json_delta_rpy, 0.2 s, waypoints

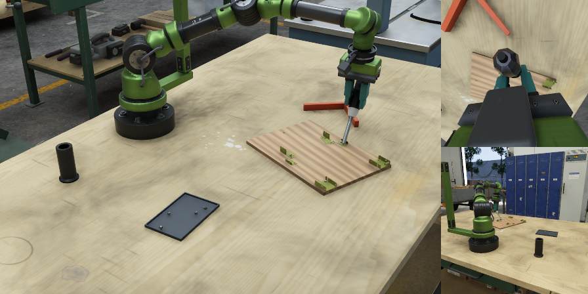R 514 259 871, -6 8 -100, 99 14 -5, 28. Camera 1064 -1059 1503, -53 70 -48, 80 59 -2

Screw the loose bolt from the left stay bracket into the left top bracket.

{"arm": {"position": {"x": 0.3, "y": -1.6, "z": 0.2}, "rotation": {"roll": 1.4, "pitch": 0.0, "yaw": 0.0}, "grip": 0.00}}
